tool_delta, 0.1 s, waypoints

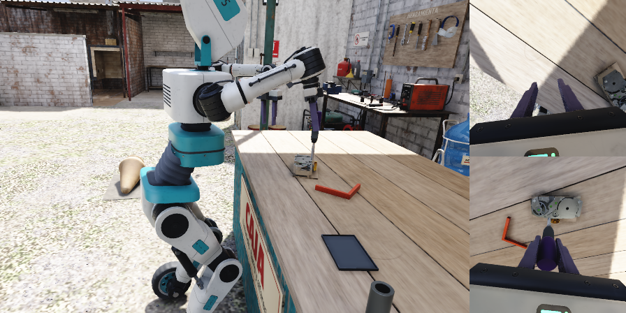R 353 271 1264, 23 97 -8, 34 0 94, 36. L 185 316 1560, 5 100 2, 75 -3 -66, 50. Base. Camera 479, 1 31 95, 100 -3 0

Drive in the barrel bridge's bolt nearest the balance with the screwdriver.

R502500510500500500490 L500500500 B500500500
